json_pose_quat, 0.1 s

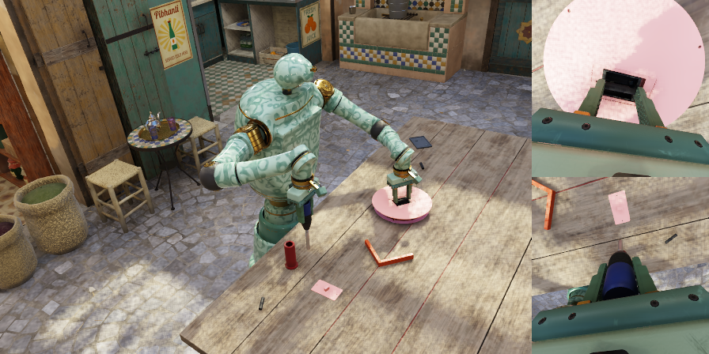R 446 -396 283, 0 0 -100, 1 -100 0, 37. L 534 137 53, 3 4 -100, -59 -81 -5, 47. Base. Camera 1157 -1298 1173, -58 61 -54, 77 63 -11
{"right": {"position": [0.446, -0.396, 0.283], "rotation": [0.001, 1.000, 0.003, 0.002], "gripper": 0.037}, "left": {"position": [0.534, 0.137, 0.053], "rotation": [0.022, -0.950, 0.310, -0.009], "gripper": 0.047}, "base": [0.000, 0.000, 0.000]}

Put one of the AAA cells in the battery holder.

{"right": {"position": [0.446, -0.396, 0.284], "gripper": 0.020}, "left": {"position": [0.535, 0.136, 0.052], "rotation": [0.004, -0.951, 0.310, -0.003], "gripper": 0.037}}
